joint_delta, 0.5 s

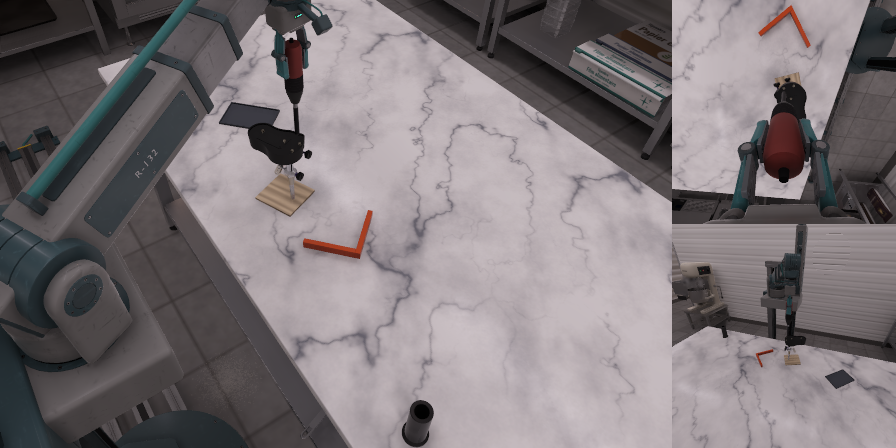R joints -25 107 78 78 0 -107 -75, 582 250 377, 0 -1 -100, -99 -17 0, 37. Torso joints 691. Base. Camera 136 -548 972, 37 54 -76, 82 -57 0

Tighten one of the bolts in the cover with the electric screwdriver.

R505485498497500515501463 B500500500
